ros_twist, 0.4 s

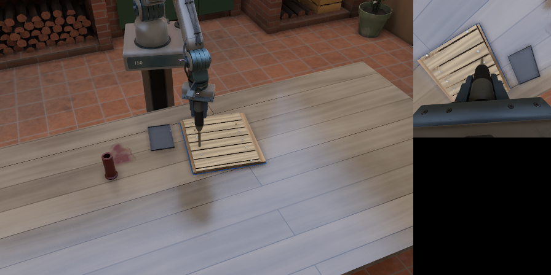R 567 158 196, 0 0 -100, -30 -95 0, 34. Base. Camera 1711 56 1097, -74 8 -66, 12 99 0

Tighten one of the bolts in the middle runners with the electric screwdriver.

twist: {linear: {x: -0.036, y: -0.007, z: -0.011}, angular: {x: 0.00, y: 0.00, z: 0.00}}
gripper: {position: 0.024}
cmd_vel: {linear: {x: 0.000, y: 0.000}, angular: {z: 0.000}}
